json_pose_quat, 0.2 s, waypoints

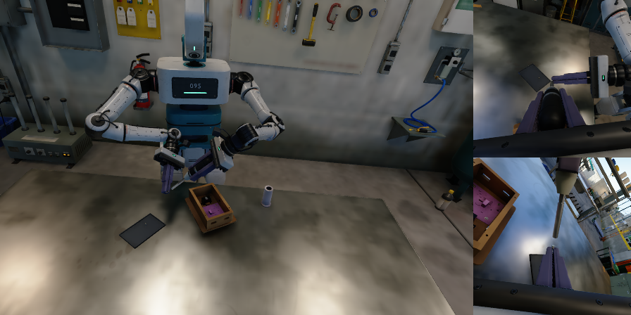R 485 -136 135, 89 -12 -44, 23 -72 66, 2. L 519 -29 240, -14 -69 -71, -96 -7 26, 34. Base. Camera 1312 -71 855, -80 20 -56, 19 98 9
{"right": {"position": [0.485, -0.136, 0.135], "rotation": [0.243, 0.801, 0.284, 0.468], "gripper": 0.002}, "left": {"position": [0.519, -0.029, 0.240], "rotation": [0.335, 0.711, -0.592, 0.180], "gripper": 0.034}, "base": [0.000, 0.000, 0.000]}

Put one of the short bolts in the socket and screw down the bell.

{"right": {"position": [0.486, -0.127, 0.144], "rotation": [0.244, 0.800, 0.284, 0.468], "gripper": 0.000}, "left": {"position": [0.519, -0.028, 0.241], "rotation": [0.331, 0.711, -0.595, 0.178], "gripper": 0.024}, "base": [0.000, 0.000, 0.001]}
